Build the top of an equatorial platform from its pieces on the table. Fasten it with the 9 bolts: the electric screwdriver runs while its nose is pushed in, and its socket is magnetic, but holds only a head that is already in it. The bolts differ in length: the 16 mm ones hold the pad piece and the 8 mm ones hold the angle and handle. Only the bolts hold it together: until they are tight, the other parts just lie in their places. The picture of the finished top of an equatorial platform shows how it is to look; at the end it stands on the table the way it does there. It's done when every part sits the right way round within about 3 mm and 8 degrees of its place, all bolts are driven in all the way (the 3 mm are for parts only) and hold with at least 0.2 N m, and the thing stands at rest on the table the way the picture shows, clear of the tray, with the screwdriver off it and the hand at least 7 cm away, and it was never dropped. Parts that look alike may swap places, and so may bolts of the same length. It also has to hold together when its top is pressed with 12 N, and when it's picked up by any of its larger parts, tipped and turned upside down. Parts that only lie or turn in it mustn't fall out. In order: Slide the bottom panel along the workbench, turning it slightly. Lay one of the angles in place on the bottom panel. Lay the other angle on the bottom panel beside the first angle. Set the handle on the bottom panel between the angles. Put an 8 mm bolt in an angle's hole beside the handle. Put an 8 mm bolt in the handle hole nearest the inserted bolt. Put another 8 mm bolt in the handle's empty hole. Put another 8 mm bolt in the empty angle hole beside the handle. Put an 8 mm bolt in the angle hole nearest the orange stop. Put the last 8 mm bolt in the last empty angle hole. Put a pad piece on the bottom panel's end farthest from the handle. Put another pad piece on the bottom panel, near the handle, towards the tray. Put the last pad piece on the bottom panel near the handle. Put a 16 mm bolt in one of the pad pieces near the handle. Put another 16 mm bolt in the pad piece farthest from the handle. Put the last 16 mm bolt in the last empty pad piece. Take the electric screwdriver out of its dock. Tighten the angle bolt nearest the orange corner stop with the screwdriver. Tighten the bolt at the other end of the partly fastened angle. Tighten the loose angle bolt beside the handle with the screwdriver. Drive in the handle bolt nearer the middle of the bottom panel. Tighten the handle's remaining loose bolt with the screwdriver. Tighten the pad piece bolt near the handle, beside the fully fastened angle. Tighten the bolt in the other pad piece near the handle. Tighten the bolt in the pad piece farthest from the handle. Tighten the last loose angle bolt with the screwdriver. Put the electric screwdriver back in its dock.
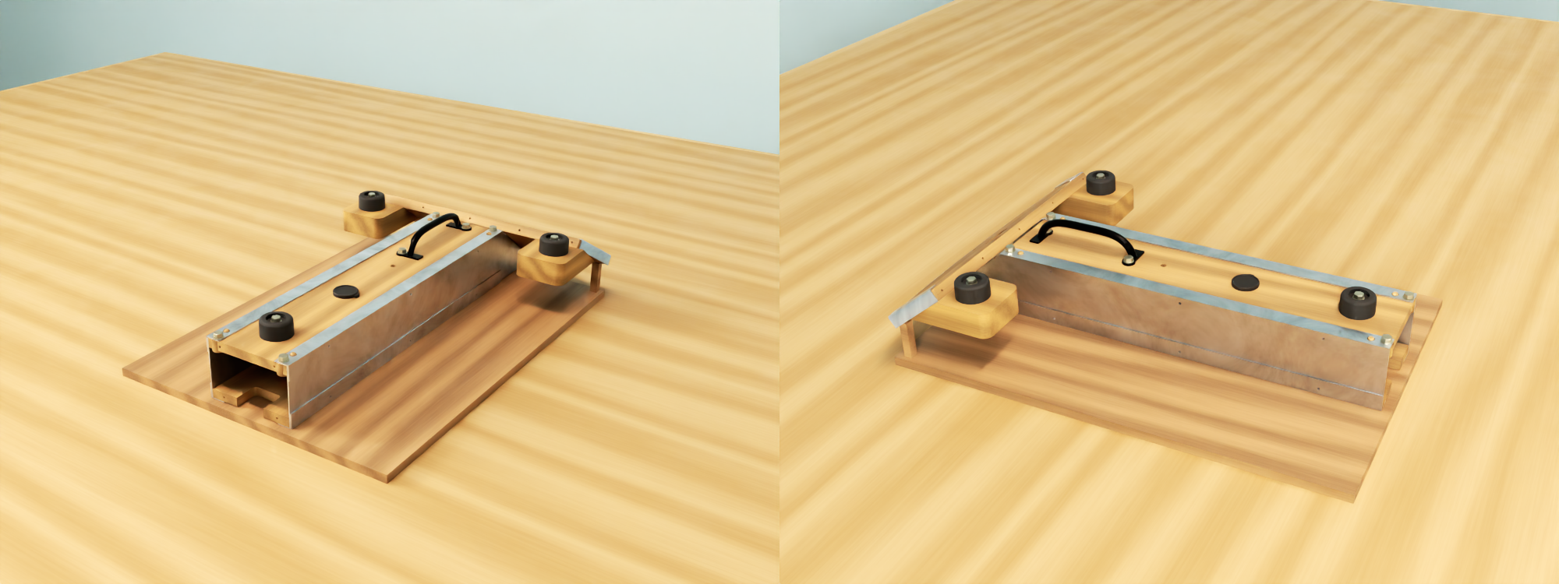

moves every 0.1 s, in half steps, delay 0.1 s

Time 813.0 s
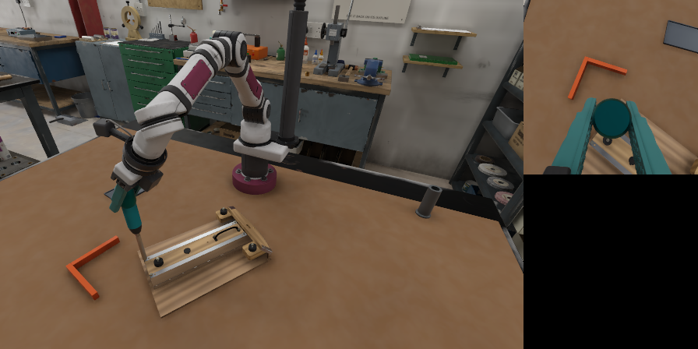C533 R431595363447582522538499593034

R497502501
hold
R500502500
R503502499
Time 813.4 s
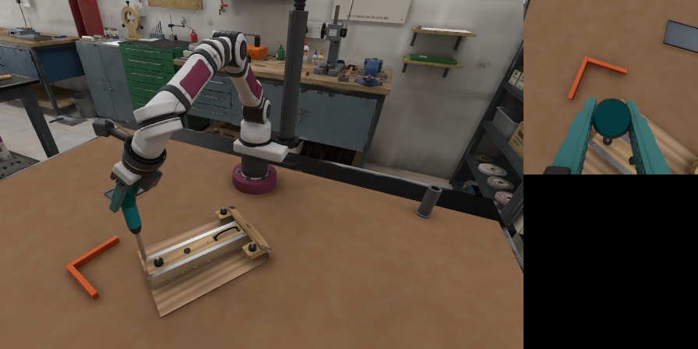C533 R431595363448582522538499593034

R503502497
hold
hold
hold
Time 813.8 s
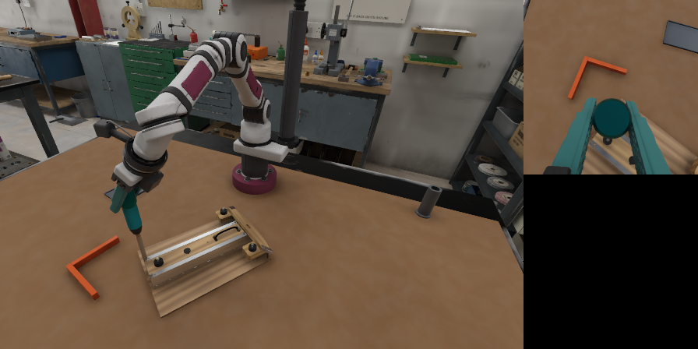C533 R431595363447582523538499593034

R498502499
hold
hold
R500502500
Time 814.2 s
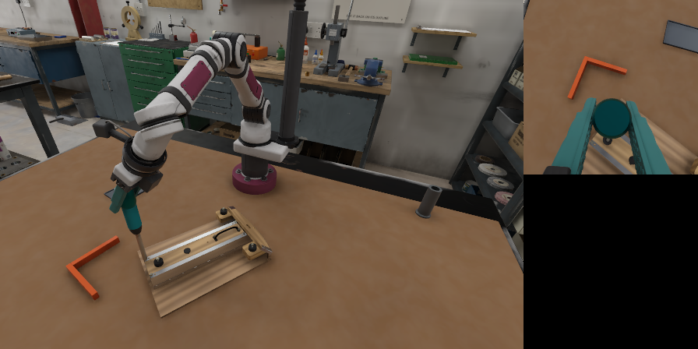C533 R431595362447582523538499592034

hold
hold
hold
hold
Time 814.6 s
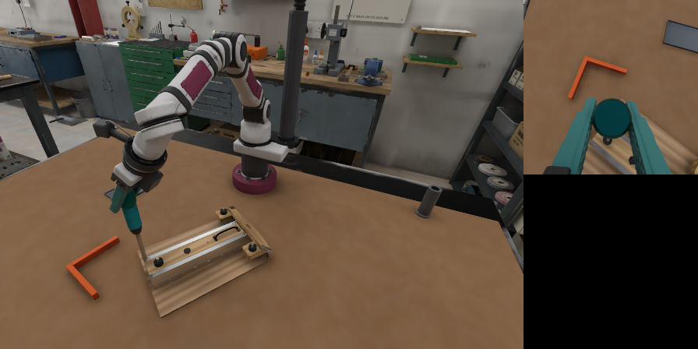C533 R431595363447582523538499593034

hold
hold
hold
hold
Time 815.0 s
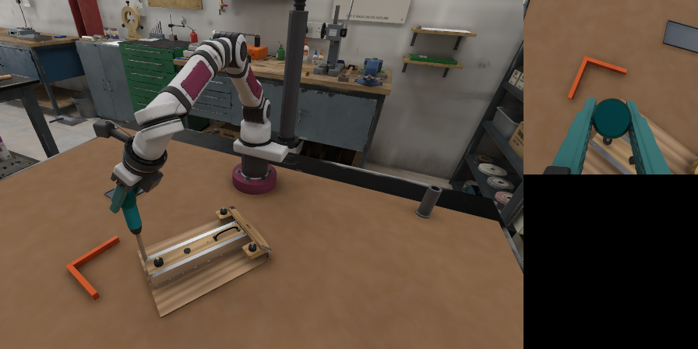C533 R431595363447582523538499593034

hold
hold
hold
hold
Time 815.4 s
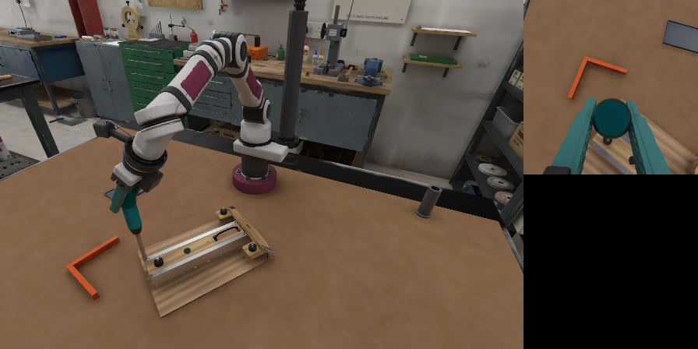C533 R431595363447582523538499593034

hold
hold
hold
R499506502
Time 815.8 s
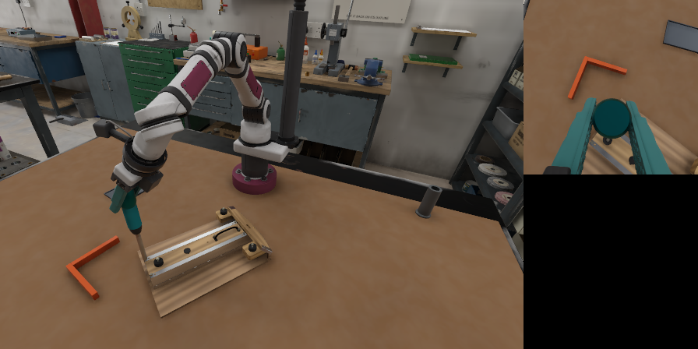C533 R431595363447582523538499593034

R499510502
hold
hold
hold
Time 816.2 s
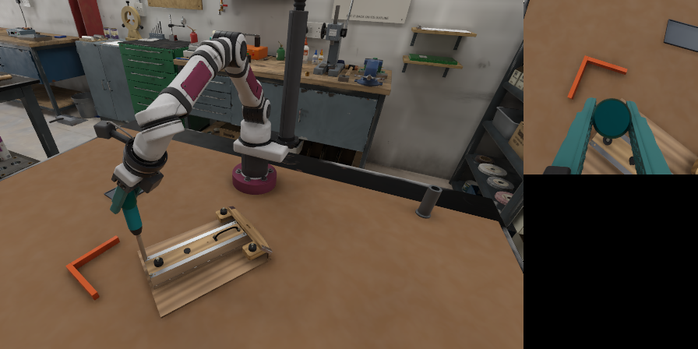C533 R431596363447582522538499593034

hold
hold
hold
hold
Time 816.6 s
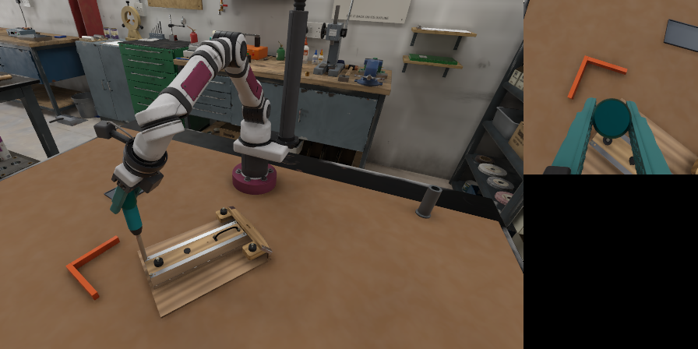C533 R431596363447582522538499593034

hold
R499506502
hold
R499506502
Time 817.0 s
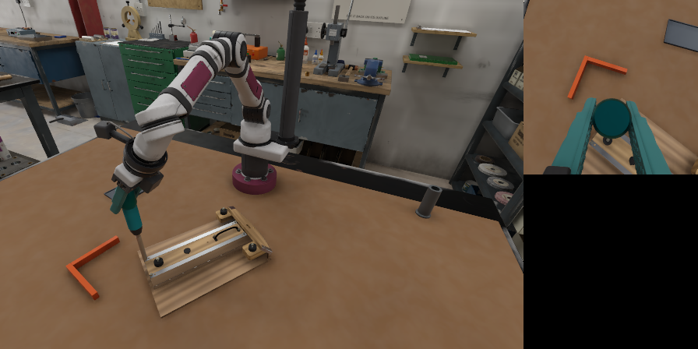C533 R431596363447582522538499593034

hold
hold
hold
hold
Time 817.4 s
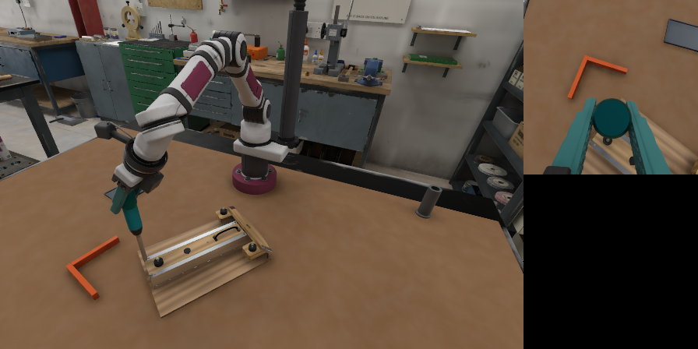C533 R431596363447582522538500593034

hold
hold
hold
R500506500
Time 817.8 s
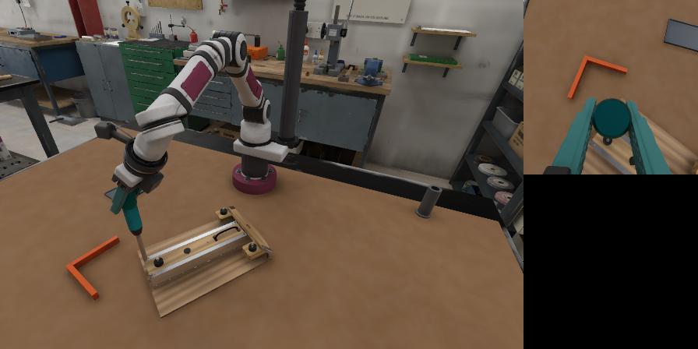C533 R431596363447582522538500593034

hold
hold
hold
hold
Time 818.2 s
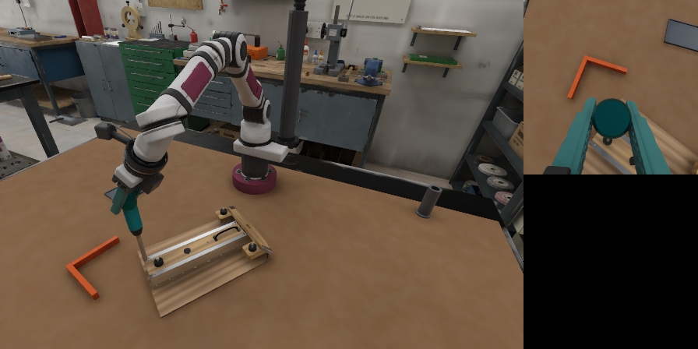C533 R431596363447582522538499593034

hold
hold
hold
R499506502
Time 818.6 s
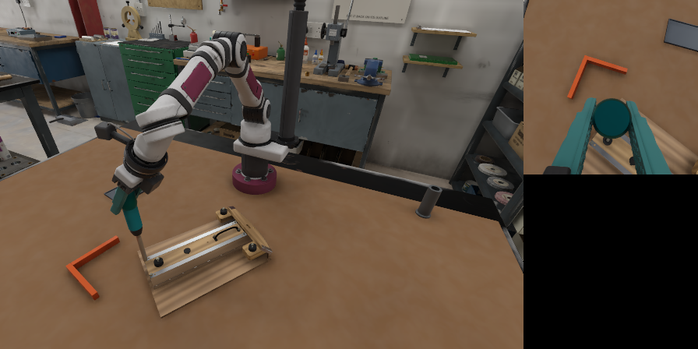C533 R431597363447582522538499593034

hold
R499506502
hold
hold
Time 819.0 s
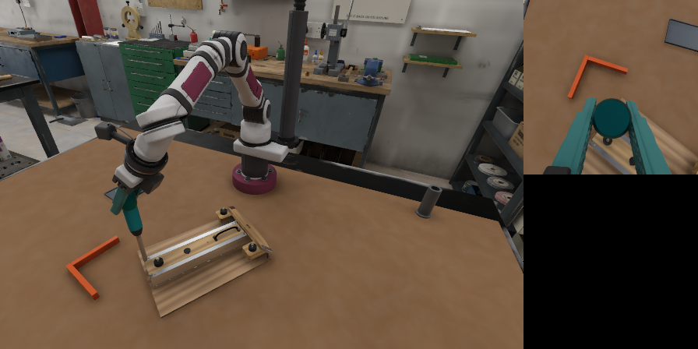C533 R431597363447582522538499593034

hold
R499502502
R497498501
hold
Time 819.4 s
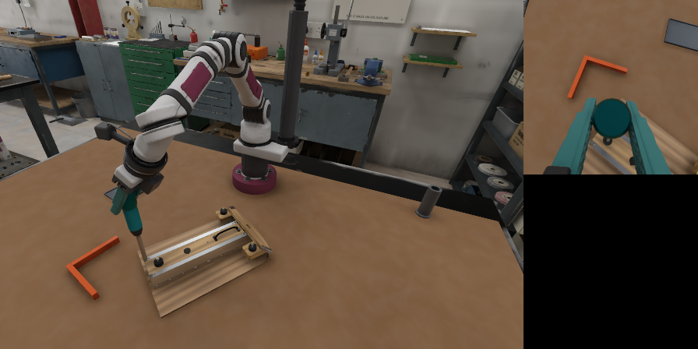C533 R431597363447582522538499593034

hold
hold
hold
hold
